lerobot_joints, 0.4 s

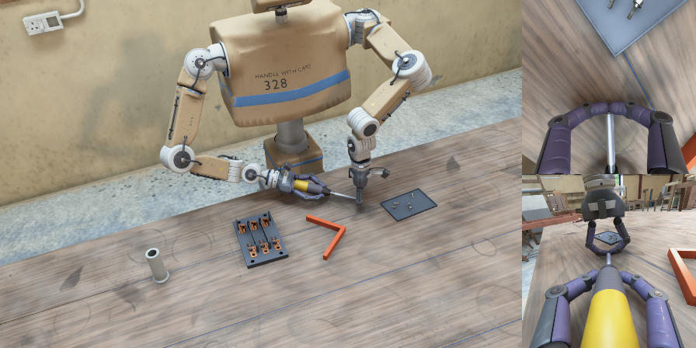R joints 32 34 -111 102 38 -4 132, 280 0 35, 49 84 -24, 84 -53 -15, 26, tips 0 -21 146, 0 21 146. L joints 87 5 -121 90 -58 -5 -34, 343 111 -2, 0 0 -100, 87 -50 0, 0, tips 0 7 129, 0 -7 130. Torso joints 495. Base. Camera 1372 -416 1025, -78 16 -61, 29 95 -12
{"right_j1.pos": 31.5, "right_j2.pos": 33.9, "right_j3.pos": -110.7, "right_j4.pos": 102.1, "right_j5.pos": 38.1, "right_j6.pos": -4.5, "right_j7.pos": 131.6, "right_grip.pos": 21, "right_thumb_x.pos": 0.0, "right_thumb_y.pos": -21.5, "right_thumb_z.pos": 145.5, "right_index_x.pos": 0.0, "right_index_y.pos": 21.1, "right_index_z.pos": 146.1, "left_j1.pos": 86.7, "left_j2.pos": 4.7, "left_j3.pos": -121.2, "left_j4.pos": 90.4, "left_j5.pos": -58.3, "left_j6.pos": -4.7, "left_j7.pos": -34.4, "left_grip.pos": 0, "left_thumb_x.pos": 0.0, "left_thumb_y.pos": 7.4, "left_thumb_z.pos": 129.4, "left_index_x.pos": 0.0, "left_index_y.pos": -7.2, "left_index_z.pos": 130.2, "t1.pos": 495.2, "forward.pos": 0.0, "left.pos": 0.0, "turn_left.pos": 0.0}

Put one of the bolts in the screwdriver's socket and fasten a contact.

{"right_j1.pos": 32.5, "right_j2.pos": 32.9, "right_j3.pos": -113.4, "right_j4.pos": 102.0, "right_j5.pos": 40.6, "right_j6.pos": -5.6, "right_j7.pos": 121.4, "right_grip.pos": 9, "right_thumb_x.pos": 0.0, "right_thumb_y.pos": 0.4, "right_thumb_z.pos": 136.5, "right_index_x.pos": 0.0, "right_index_y.pos": -10.9, "right_index_z.pos": 131.1, "left_j1.pos": 86.2, "left_j2.pos": 4.5, "left_j3.pos": -121.4, "left_j4.pos": 89.9, "left_j5.pos": -58.0, "left_j6.pos": -4.9, "left_j7.pos": -34.5, "left_grip.pos": 0, "left_thumb_x.pos": 0.0, "left_thumb_y.pos": 4.9, "left_thumb_z.pos": 127.8, "left_index_x.pos": 0.0, "left_index_y.pos": -2.0, "left_index_z.pos": 128.1, "t1.pos": 496.0, "forward.pos": 0.0, "left.pos": 0.0, "turn_left.pos": 0.0}
